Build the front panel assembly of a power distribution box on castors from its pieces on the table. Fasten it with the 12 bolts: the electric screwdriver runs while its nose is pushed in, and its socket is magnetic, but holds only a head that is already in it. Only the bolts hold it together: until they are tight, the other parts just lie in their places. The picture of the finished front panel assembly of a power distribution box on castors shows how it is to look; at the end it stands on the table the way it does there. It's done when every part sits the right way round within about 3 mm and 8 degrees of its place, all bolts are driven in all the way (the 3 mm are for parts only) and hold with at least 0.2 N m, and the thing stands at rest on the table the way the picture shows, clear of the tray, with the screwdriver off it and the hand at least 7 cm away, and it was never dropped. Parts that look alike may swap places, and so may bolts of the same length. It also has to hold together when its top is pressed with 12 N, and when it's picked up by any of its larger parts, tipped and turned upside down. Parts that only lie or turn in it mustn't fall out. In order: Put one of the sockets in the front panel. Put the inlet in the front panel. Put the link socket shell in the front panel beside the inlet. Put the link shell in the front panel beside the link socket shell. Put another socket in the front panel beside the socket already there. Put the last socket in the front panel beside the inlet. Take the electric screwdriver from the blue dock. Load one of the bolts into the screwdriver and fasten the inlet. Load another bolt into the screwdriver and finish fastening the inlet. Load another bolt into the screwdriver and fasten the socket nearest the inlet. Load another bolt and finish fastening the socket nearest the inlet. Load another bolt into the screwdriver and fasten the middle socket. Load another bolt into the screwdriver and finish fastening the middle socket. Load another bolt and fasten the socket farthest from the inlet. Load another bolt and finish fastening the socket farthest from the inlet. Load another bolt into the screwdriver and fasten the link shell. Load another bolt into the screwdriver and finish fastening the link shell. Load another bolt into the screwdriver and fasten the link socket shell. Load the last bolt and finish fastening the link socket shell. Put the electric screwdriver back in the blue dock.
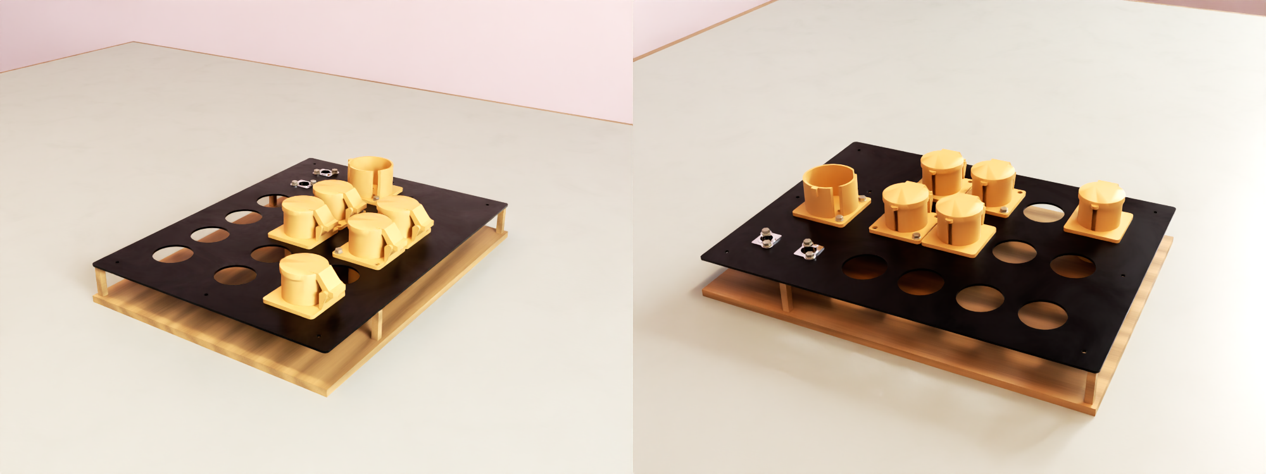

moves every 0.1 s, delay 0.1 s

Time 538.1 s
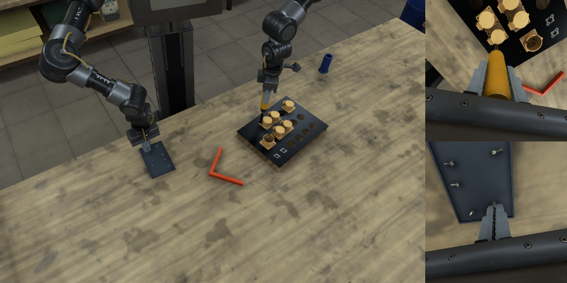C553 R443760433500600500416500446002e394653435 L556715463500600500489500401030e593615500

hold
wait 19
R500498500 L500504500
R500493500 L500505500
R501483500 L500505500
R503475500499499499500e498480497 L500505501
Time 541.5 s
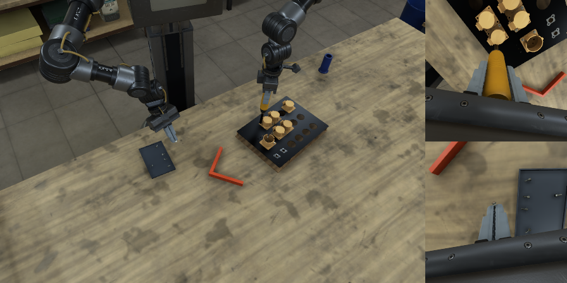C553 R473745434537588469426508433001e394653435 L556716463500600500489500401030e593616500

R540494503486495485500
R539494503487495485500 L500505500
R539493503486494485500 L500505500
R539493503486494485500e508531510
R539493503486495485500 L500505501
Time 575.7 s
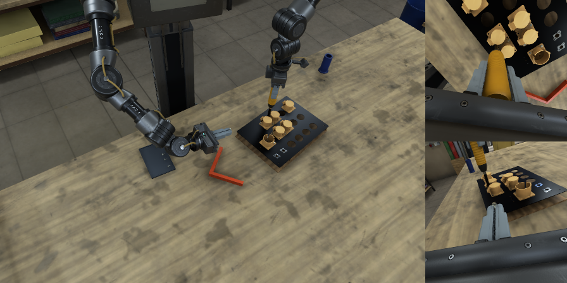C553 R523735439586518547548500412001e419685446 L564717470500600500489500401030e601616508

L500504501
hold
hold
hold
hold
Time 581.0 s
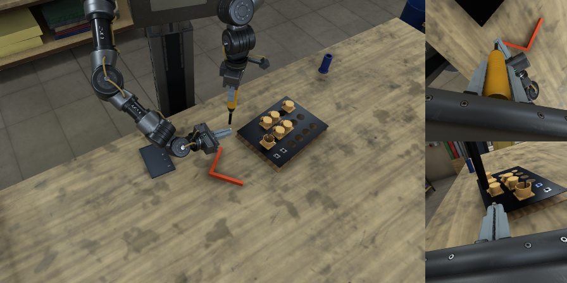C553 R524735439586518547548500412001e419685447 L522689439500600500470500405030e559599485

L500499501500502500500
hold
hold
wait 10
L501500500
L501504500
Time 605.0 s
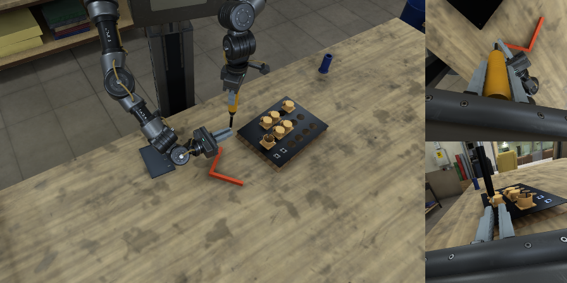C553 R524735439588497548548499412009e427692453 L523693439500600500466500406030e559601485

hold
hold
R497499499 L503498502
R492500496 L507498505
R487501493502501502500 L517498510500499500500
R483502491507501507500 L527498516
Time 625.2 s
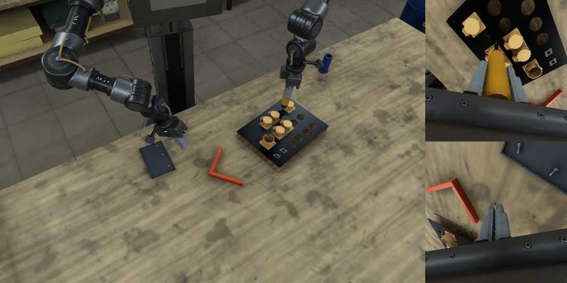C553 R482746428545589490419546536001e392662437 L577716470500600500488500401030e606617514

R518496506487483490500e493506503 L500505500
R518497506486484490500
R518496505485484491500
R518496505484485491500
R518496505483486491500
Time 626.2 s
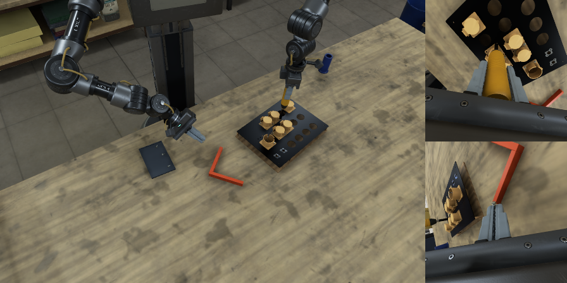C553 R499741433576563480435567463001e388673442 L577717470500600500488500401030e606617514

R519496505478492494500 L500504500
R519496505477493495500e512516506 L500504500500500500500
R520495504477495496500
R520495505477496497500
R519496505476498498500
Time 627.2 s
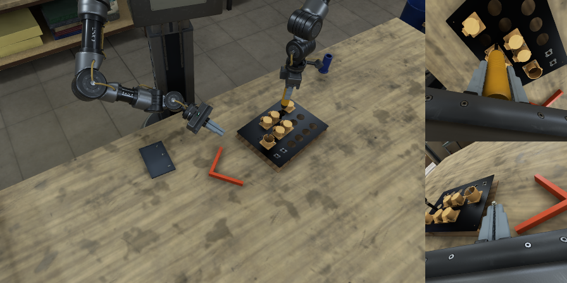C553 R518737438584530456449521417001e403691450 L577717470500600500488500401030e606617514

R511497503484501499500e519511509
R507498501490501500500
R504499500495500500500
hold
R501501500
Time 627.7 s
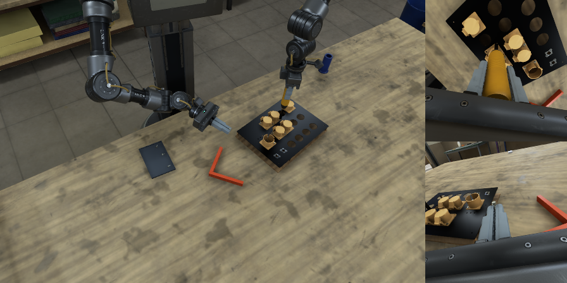C553 R523735439584518449448500415001e411696454 L577717470500600500488500401030e606617514

hold
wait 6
L500503500
L500500500
L500497500
L500495500
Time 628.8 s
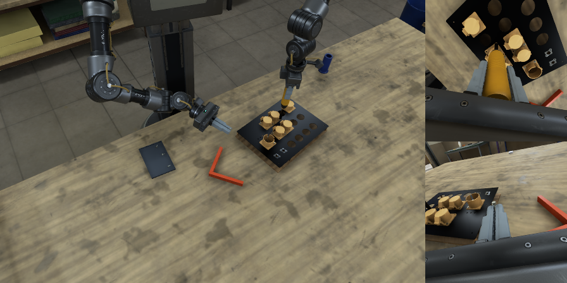C553 R523735439584518449448500414001e412696454 L577716470500600500488500401030e606617514

L501492501
L502484500
L501476500
L498469499
L490469494
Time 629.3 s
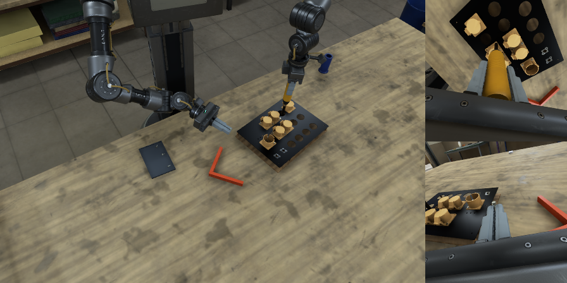C553 R524735439584518449448500414001e412696454 L578709470500600500488500401030e607613516

L476474485
L462481478
L454485474e469488467
L452487474
L452488474
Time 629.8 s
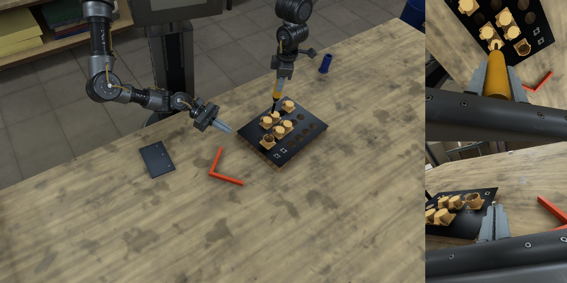C553 R524735439584518449448500415001e412696454 L563699461500600500488500401030e598606508

L452489475
L453488474
L453487474e458492474
L453487473
L455488475
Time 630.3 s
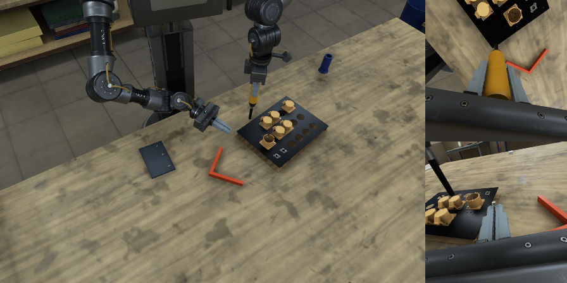C553 R524735439584518449448500414001e412696454 L539693449500600500488500401030e579603493

L460489477
L468492482
R501500501 L479494488
L488496494
L496497497
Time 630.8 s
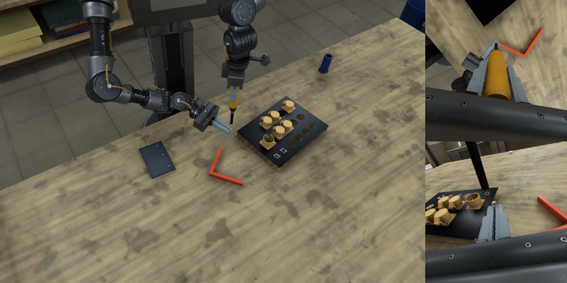C553 R524735439584518449448500414001e412696454 L523689440500600500488500401030e561602485

hold
L500499500
hold
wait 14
L500500500
L501503500
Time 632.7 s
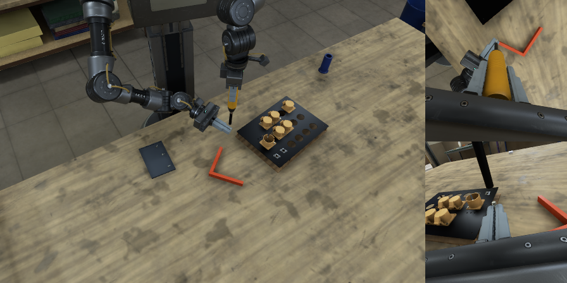C553 R524735439584518449448500414001e412696454 L522689439500600500488500401030e560602485

L501508500
L502511500
L502513501
L502510501
L501506500
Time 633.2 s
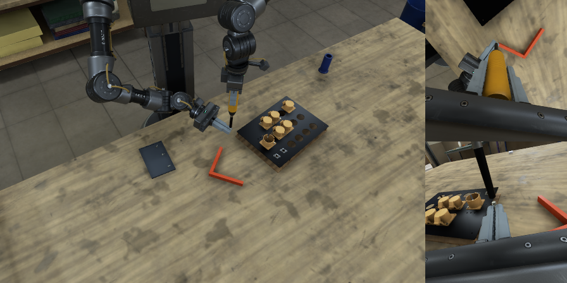C553 R524735439584518449448500414001e412696454 L523694439500600500488500401030e561605484

L500502500
L500502501
L500502501
L500502501
R500499500 L500502501e498499500
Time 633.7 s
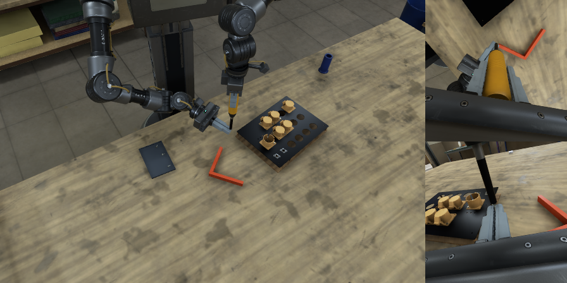C553 R524735439584518449448500414001e412696454 L523696439500600500488500401030e561607483

L500504501
L500506500
L500507500
hold
hold
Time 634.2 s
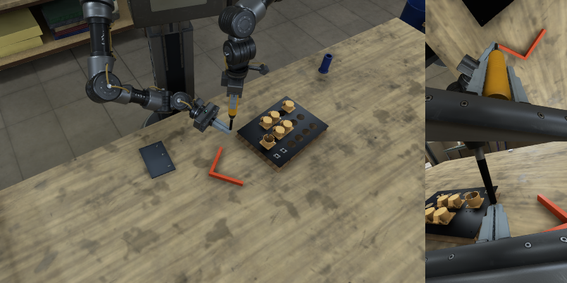C553 R524736439584519449448500415001e411696454 L523698439499600500488500401029e561607483

L499500501
L500497501
L500497501
L500499501
hold
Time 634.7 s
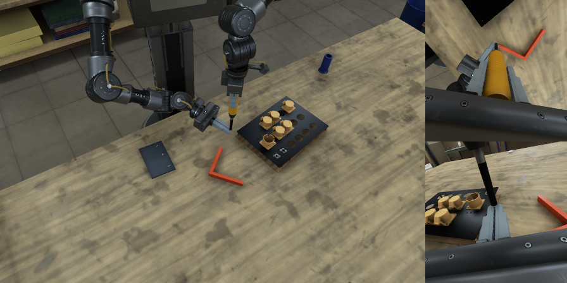C553 R524735439584518449448500414001e412696454 L523697439500600500488500401030e561607483

hold
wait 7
R500500501500500500514
R500500501500500500509
hold
R499500500
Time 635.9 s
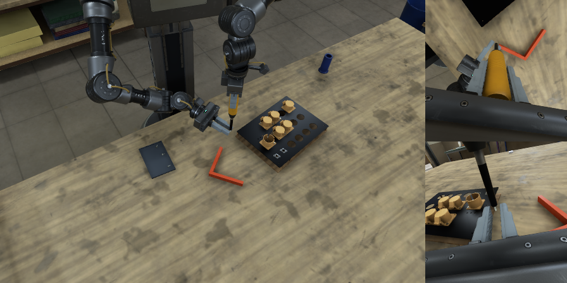C553 R524735439584518449448500414010e412696454 L523697439500600500488500401030e561607483

hold
hold
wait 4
L500497500
L500495500
L500493500
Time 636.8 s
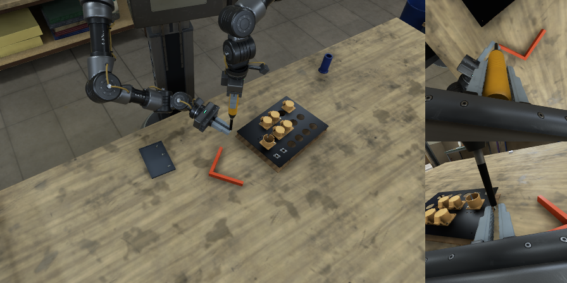C553 R524735439584518449448500414009e411696454 L523697439500600500488500401030e561607483

L499491500
L499490500
L500491500
L500494501
hold
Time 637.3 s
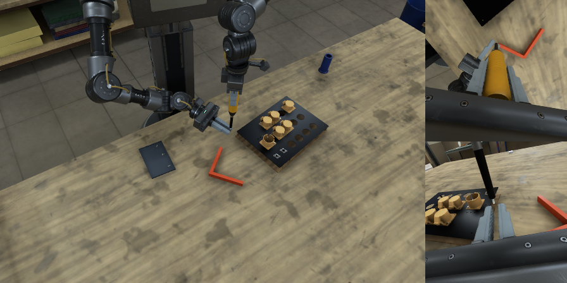C553 R524735439584518449448500414009e411696454 L523693439500600500488500401030e561605484

L500498501
hold
hold
hold
hold
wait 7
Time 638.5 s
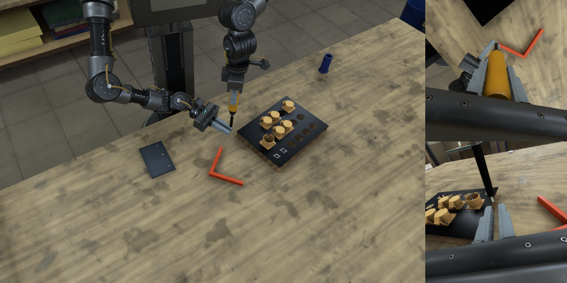C553 R524735439584518449448500414009e411696454 L523693439500600500488500401030e561604484

hold
hold
hold
hold
hold
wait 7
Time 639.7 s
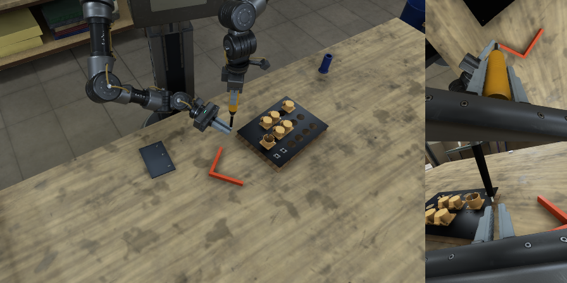C553 R524735439584518449448500414009e411696454 L523693439500600500488500401030e561604484

hold
hold
hold
hold
hold
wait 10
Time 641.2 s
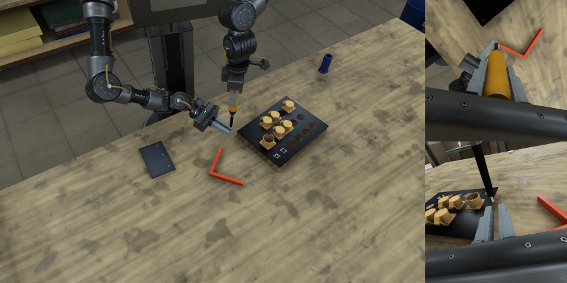C553 R524735439584518449448500414009e411696454 L523693439500600500488500401030e561604484

hold
hold
hold
L500499500
R497499503 L504499499
R492498505 L510498497
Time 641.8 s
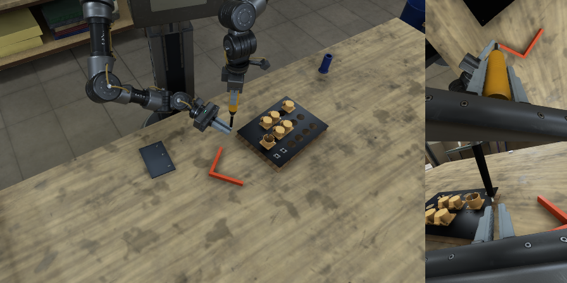C553 R524735439584518449448500414009e411696454 L523693439500600500488500401030e561604484

R485499506504500500500 L521498494
R479499506510499500500 L532499490
R478502502517499500500 L543503486
R480504499521498500500 L550507483
R483505497523498500500 L554510482e512507502
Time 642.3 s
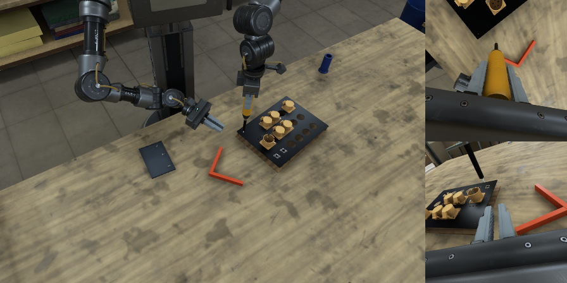C553 R515735441585526453449514415009e403694452 L537693434500600500488500401030e565605486

R483505496524498501500 L554510483
R483505497524498501500 L553509483
R482505497524499502500 L552509483
R483505497523501502500e485476489 L543512485
R482505496523502503500 L534517489e500523493
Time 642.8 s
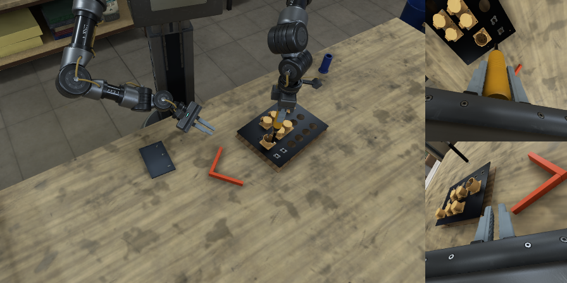C553 R507738440585542469451546426009e392683446 L563699425499600500488500401030e569611485

R482505497523504504500 L520522494
R482504496523506505500 L508524498
R483504497522507506500 L500522500
R482504496521508507500 L498516501
R483504496520509508500 L499510501
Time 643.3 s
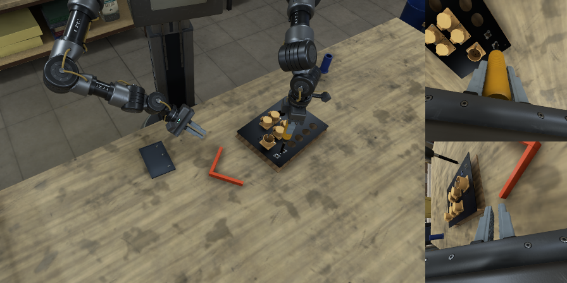C553 R498740438580557481441566454009e386673443 L571710422500600500488500401030e569621483

R483505496519510509500 L499507501e502510500
R483505496519511510500 L500504501
R483504495518512510500
R484504495517513510500e507482493 L500499500
R483505496516514511500
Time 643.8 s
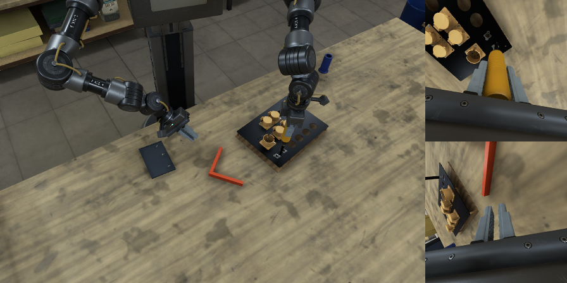C553 R490743436567573489426566488009e385666440 L571713422500600500488500401030e570625483

R484504496515516511500
R484504496514516511500
R484504496513517510500
R484503496511518510500
R484503496510519511500
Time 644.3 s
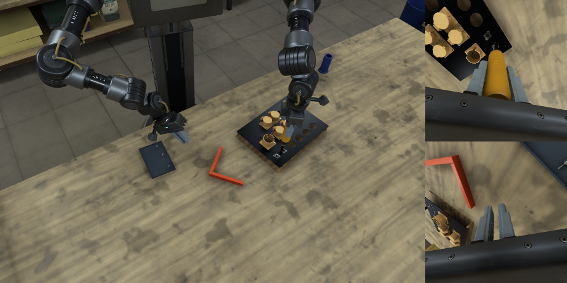C553 R481745434551586492418551525009e389660437 L570713422500600500488500401030e570625482

R484503496510519511500
R484503495509519511500
R485503496507519511500
R485503496506520511500
R485503497506520511500
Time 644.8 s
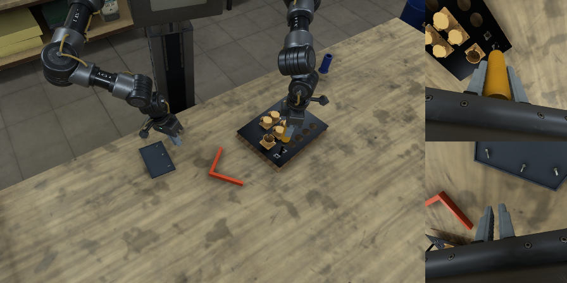C553 R474747431532594492424530558009e394656436 L570713422500600500488500401030e570625482

R485502496506520511500e518492497
R485502496506520512500
R485503496506520512500
R485506498506520511500
R485508498505519510500
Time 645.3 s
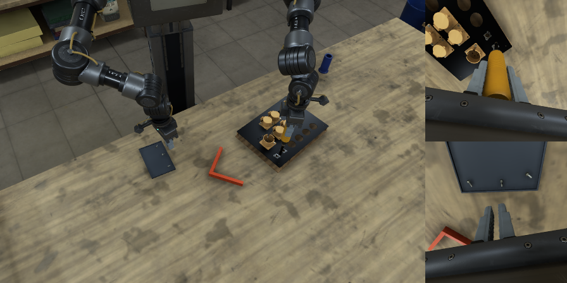C553 R466748430511599495446510583009e402654434 L570713422500600500488500401030e570625482

R487511499505516509500
R491513499503510507500
R496513500
R499509500500501501500
hold
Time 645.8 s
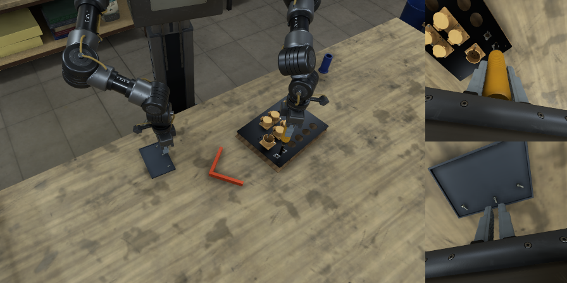C553 R462754429500600500462500592009e408657435 L570713422500600500488500401030e570625482

hold
hold
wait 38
R497501499 L500500500
R494503497 L500502500
R490506496
